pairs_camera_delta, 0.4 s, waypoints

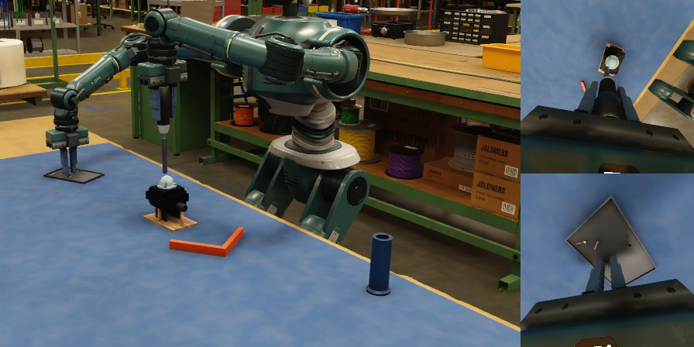R -555 -12 1997, -2 95 30, 77 -18 61, 12. L -224 -139 1594, -2 95 30, 67 -22 71, 34. Base. Camera 1377, 2 -95 -30

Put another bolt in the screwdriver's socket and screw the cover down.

R: position x=+7 y=-4 z=-10 | L: position x=+0 y=-1 z=+0 grip=-34 | base forward=+0 left=+0 turn_left=+0.0
